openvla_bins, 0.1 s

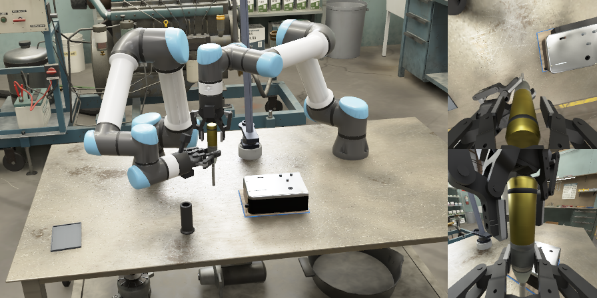R -43 12 1873, 79 -27 55, 61 33 -72, 33. L -39 -45 1851, 2 91 42, 99 3 -12, 58. Camera 1045, -3 -90 -43

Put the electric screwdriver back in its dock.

128 128 128 128 128 128 69 128 126 127 128 128 128 174
